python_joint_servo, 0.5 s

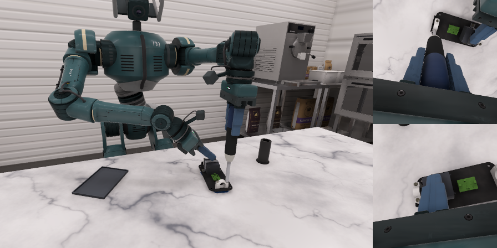R joints 60 13 -79 78 -105 39 -19, 512 131 61, 21 74 -64, 96 -27 0, 0. L joints 93 11 -88 43 -89 93 -69, 620 121 194, -1 -2 -100, -98 20 0, 31. Torso joints 353. Base. Camera 1051 -213 373, -86 40 -31, 41 91 4
right.servo_j([1.045, 0.229, -1.375, 1.357, -1.826, 0.680, -0.336])
right.gripper.move(0.000)
left.servo_j([1.618, 0.186, -1.539, 0.742, -1.547, 1.628, -1.213])
left.gripper.move(0.031)
torso.move(0.353)
base.move(0.000, 0.000, 0.000)

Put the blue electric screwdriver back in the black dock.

right.servo_j([1.045, 0.227, -1.374, 1.352, -1.821, 0.680, -0.341])
left.servo_j([1.609, 0.185, -1.542, 0.739, -1.549, 1.617, -1.212])
left.gripper.move(0.001)
